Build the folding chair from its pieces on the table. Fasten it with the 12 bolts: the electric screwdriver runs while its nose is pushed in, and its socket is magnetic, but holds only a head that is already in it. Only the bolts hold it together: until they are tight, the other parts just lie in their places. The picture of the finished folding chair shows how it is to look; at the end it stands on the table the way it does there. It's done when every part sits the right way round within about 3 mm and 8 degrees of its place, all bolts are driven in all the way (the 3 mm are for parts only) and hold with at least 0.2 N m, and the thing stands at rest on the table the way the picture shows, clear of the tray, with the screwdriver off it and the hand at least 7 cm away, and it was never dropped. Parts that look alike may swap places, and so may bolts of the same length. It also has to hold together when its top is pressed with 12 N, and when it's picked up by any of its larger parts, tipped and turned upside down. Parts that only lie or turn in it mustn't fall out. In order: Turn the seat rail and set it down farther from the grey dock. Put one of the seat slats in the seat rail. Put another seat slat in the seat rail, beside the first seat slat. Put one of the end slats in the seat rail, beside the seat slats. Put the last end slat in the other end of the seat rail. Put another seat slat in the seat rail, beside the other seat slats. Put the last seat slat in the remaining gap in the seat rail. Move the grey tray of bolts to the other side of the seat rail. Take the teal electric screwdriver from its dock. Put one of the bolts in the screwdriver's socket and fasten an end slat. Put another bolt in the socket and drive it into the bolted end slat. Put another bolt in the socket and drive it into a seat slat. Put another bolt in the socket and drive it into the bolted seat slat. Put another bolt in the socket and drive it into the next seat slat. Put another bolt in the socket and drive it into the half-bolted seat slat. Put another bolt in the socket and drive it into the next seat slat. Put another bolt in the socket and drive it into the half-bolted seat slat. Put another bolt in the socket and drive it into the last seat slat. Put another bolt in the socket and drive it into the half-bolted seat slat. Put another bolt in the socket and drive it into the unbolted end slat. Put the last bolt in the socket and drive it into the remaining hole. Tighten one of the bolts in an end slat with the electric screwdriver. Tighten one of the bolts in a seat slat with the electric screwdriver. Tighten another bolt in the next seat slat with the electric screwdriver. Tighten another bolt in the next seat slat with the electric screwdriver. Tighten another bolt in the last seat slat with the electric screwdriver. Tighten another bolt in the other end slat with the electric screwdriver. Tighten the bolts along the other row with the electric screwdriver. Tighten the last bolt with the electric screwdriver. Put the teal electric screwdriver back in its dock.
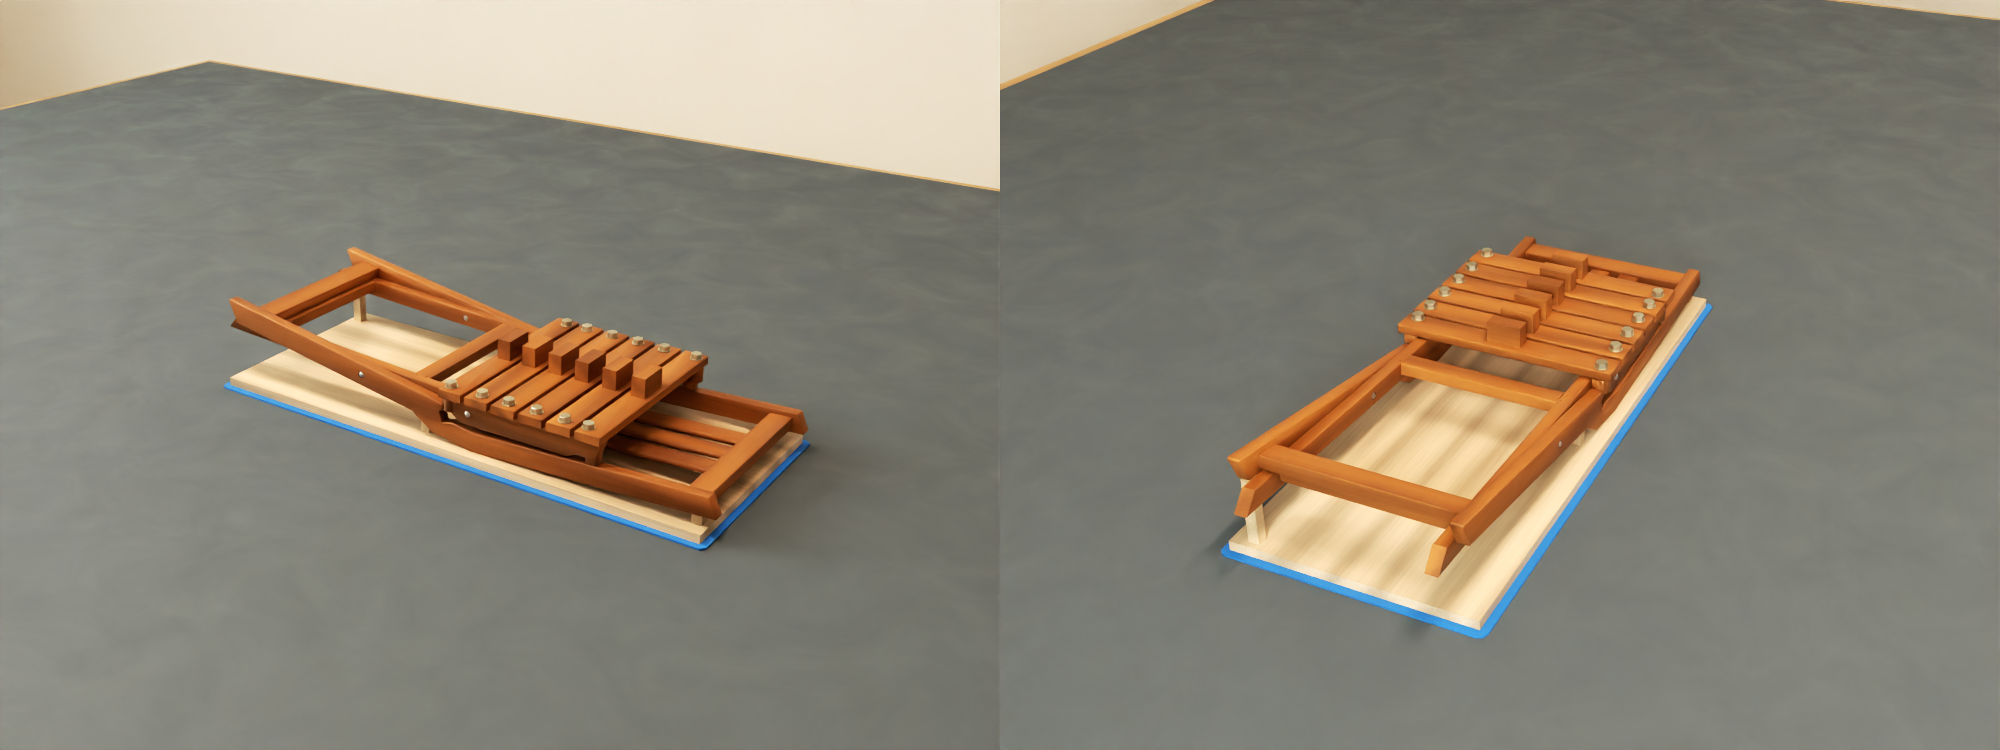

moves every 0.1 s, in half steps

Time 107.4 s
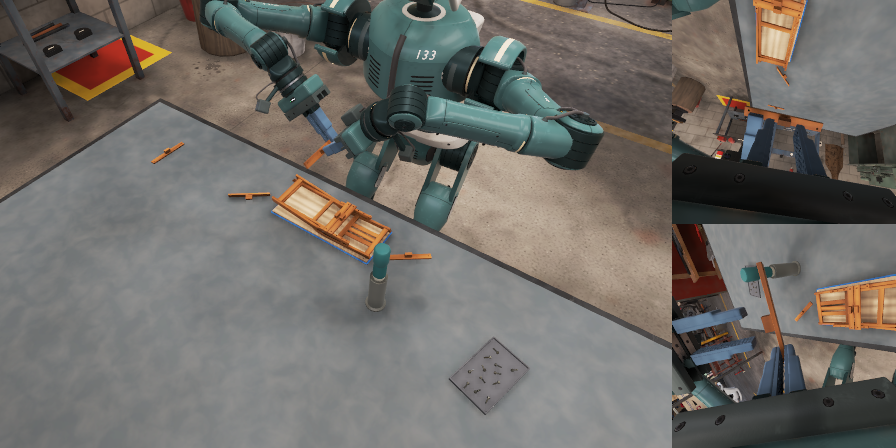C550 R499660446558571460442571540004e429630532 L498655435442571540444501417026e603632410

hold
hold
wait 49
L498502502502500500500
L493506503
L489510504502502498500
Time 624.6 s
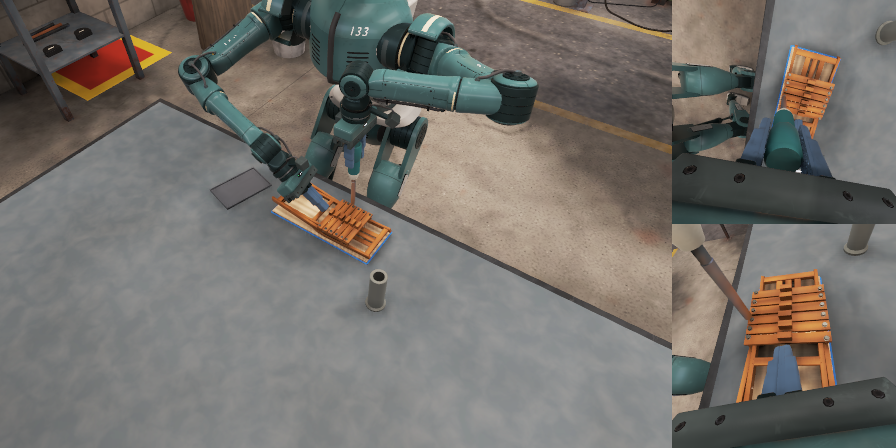C550 R494726456567568469459500409000e409672527 L511687459501600500444501417034e584630439

L486502510
L486502512
L488502508
L493502505e490492500
L496504501
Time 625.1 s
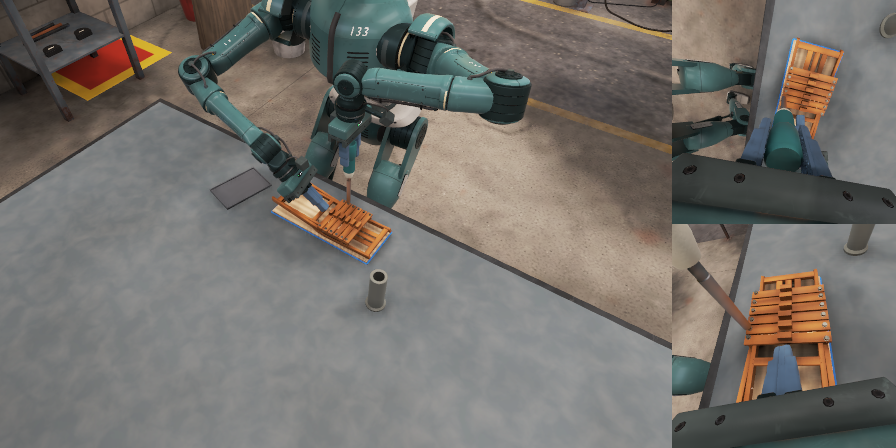C550 R494726456567568469459499409000e409672527 L509688461501600500444501417034e580629438

L498504500
L500504498
L502504500
L500502500
hold
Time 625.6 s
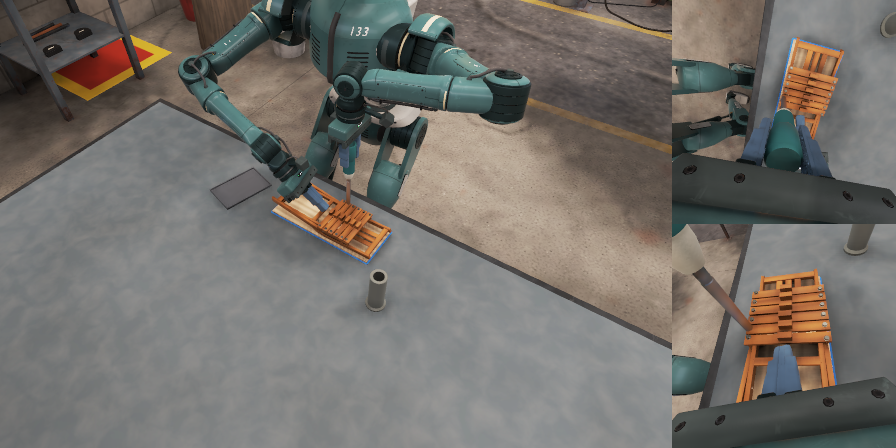C550 R494726456567568469459499409000e409672527 L508689461501600500444500417034e580629438

hold
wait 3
L500504500
L500506500
L500508500
L500508498
